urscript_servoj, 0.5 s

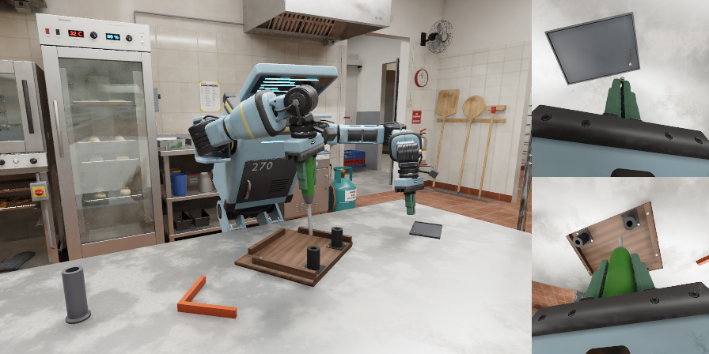R joints 125 24 -72 61 93 -106 17, 627 -182 246, -6 14 -99, 39 -91 -15, 33. L joints 121 58 -99 103 82 -75 -126, 546 321 72, 17 -1 -99, 13 -99 3, 2. Torso joints 354. Base. Camera 1323 -665 421, -87 45 -19, 46 89 -1
servoj([2.1790, 0.4213, -1.2624, 1.0730, 1.6160, -1.8567, 0.2899]) # right
rq_move(178) # right
servoj([2.1191, 1.0082, -1.7258, 1.7944, 1.4277, -1.3005, -2.1941]) # left
rq_move(250) # left
set_torso([0.354])
set_base([0.000, 0.000, 0.0000])

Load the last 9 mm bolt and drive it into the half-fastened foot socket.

servoj([2.0476, 0.4561, -1.1006, 1.1883, 1.9311, -1.8012, 0.3116]) # right
rq_move(200) # right
servoj([2.1009, 0.9309, -1.7129, 2.0743, 1.2217, -1.1612, -2.2683]) # left
rq_move(246) # left
set_torso([0.360])
set_base([0.000, 0.000, -0.0005])
